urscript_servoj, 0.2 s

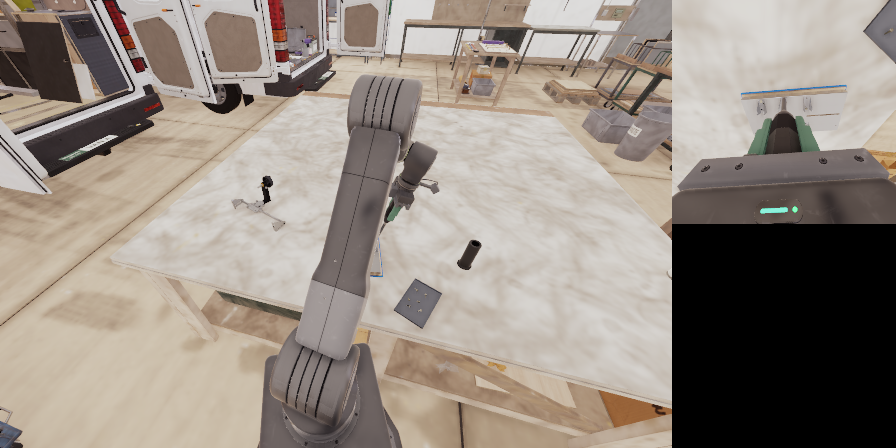R joints 29 49 67 16 68 -115, 557 -289 157, 7 24 -97, -98 18 -3, 32. Torso joints 449. Base. Camera -86 -13 736, 73 -10 -68, -13 -99 0
servoj([0.5139, 0.8489, 1.1673, 0.2734, 1.1950, -2.0152])
rq_move(180)
set_torso([0.449])
set_base([0.000, 0.000, 0.0000])

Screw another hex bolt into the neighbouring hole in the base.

servoj([0.4159, 0.8121, 1.2397, 0.1172, 1.1066, -1.8616])
rq_move(202)
set_base([0.000, 0.000, -0.0002])
